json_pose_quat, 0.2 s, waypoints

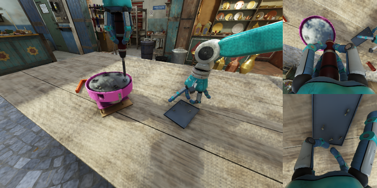R 522 -169 34, 0 0 -100, 97 26 0, 7, tips 0 -11 111, 96 0 109, 0 10 111, -94 0 110. L 527 127 276, -1 1 -100, 75 -66 -1, 23, tips 0 18 122, 19 0 122, 0 -18 122, -16 0 122. Base. Head 7 37. Camera 163 11 321, 79 10 -60, 13 -99 0
{"right": {"position": [0.522, -0.169, 0.034], "rotation": [0.002, 0.609, 0.793, -0.001], "gripper": 0.007, "thumb": [0.000, -0.011, 0.111], "index": [0.096, 0.000, 0.109], "middle": [0.000, 0.010, 0.111], "ring": [-0.094, 0.000, 0.110]}, "left": {"position": [0.527, 0.127, 0.276], "rotation": [0.006, -0.910, -0.413, 0.005], "gripper": 0.023, "thumb": [0.000, 0.018, 0.122], "index": [0.019, 0.000, 0.122], "middle": [0.000, -0.018, 0.122], "ring": [-0.016, 0.000, 0.122]}, "base": [0.000, 0.000, 0.000], "head": [0.126, 0.640]}

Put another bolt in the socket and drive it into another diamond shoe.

{"right": {"thumb": [0.000, -0.010, 0.112], "index": [0.096, 0.000, 0.108], "ring": [-0.097, 0.000, 0.108]}, "left": {"position": [0.526, 0.127, 0.273], "gripper": 0.008, "thumb": [0.002, -0.005, 0.108], "index": [-0.016, -0.002, 0.095], "middle": [0.007, 0.016, 0.097], "ring": [0.013, -0.002, 0.103]}, "head": [0.124, 0.640]}
